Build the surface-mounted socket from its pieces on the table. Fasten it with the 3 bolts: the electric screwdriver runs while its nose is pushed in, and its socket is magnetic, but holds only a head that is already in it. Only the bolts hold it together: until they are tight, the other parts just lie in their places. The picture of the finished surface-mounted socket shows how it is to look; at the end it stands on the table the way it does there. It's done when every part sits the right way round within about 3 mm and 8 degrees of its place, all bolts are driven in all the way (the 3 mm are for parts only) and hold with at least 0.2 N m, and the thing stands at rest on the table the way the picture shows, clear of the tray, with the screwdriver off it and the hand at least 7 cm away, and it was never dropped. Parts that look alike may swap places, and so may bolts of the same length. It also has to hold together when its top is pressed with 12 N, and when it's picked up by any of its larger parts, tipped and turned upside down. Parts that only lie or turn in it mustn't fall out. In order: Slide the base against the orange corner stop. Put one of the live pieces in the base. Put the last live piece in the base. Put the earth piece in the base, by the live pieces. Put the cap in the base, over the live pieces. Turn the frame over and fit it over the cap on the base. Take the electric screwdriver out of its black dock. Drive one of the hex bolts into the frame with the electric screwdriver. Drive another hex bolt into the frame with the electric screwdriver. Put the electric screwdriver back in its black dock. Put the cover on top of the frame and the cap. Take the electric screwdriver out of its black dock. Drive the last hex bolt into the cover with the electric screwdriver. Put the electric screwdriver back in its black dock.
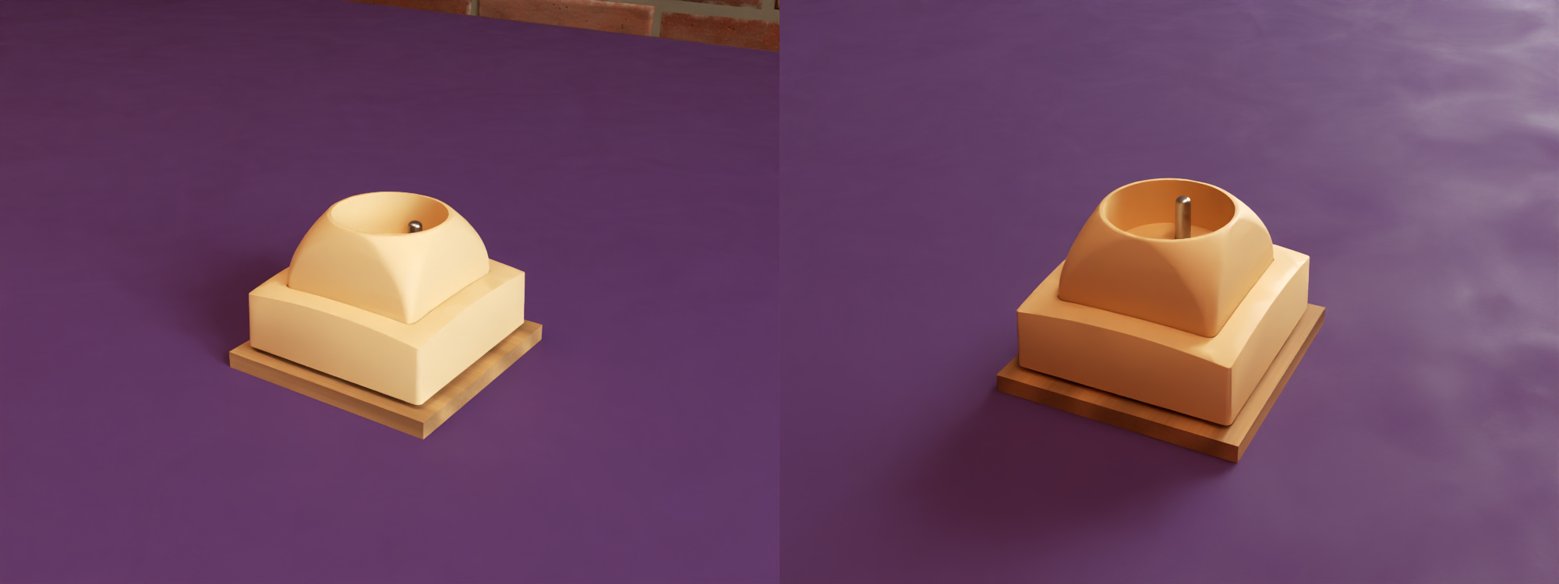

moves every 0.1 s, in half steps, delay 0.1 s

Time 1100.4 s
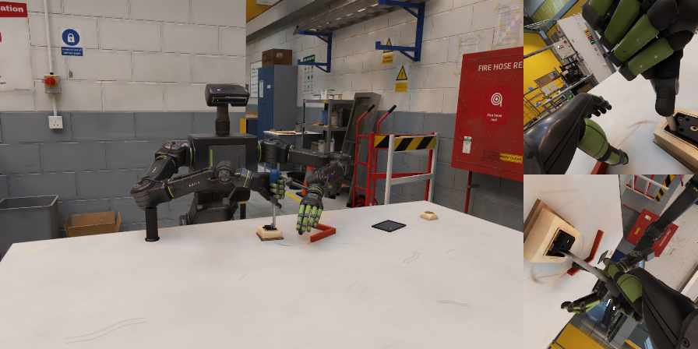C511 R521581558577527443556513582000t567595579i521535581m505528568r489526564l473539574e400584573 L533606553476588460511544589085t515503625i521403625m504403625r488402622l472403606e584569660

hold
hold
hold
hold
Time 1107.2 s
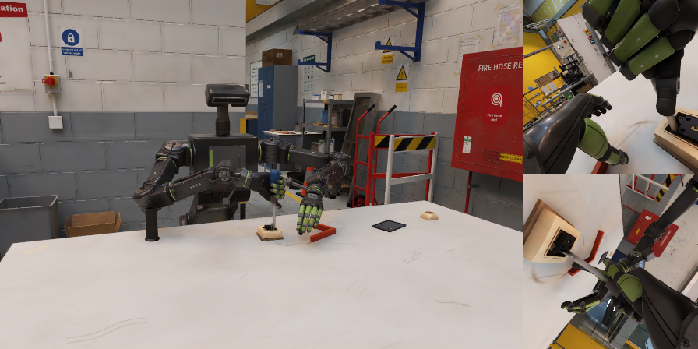C511 R521582557577528443556514582000t567595579i521535581m505528568r488525563l473539574e402587575 L533606552475588460511544589085t515503625i521403625m504403625r488402622l472403606e584569660

R496494501
R496494501
R496494501
R496494501
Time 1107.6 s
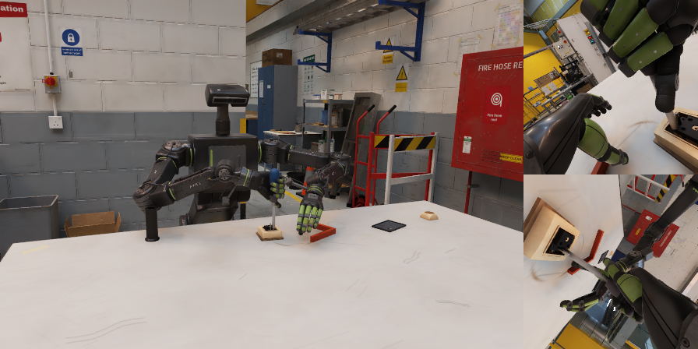C511 R521581557577527443556515582000t567595579i521535581m505528568r489525563l473539574e402587574 L533606552475588460511544589085t515503625i521403625m504403625r488402622l472403606e584569660

hold
hold
hold
hold
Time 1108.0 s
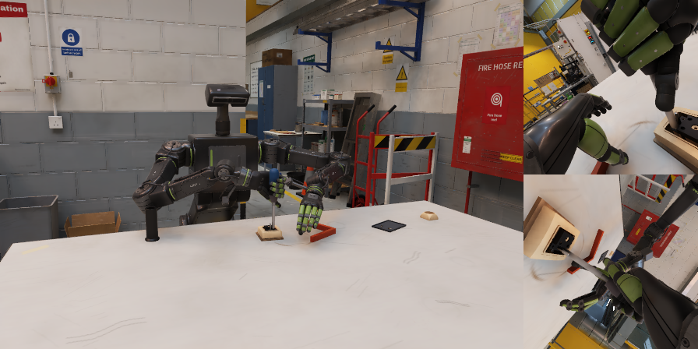C511 R521580557577527443556515582000t567595579i521535581m505528568r489525563l473539574e402587574 L533606552475588460511544589085t515503625i521403625m504403625r488402622l472403606e584569660

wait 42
R499498503
R499506503498500501500
R499510503
R497508499
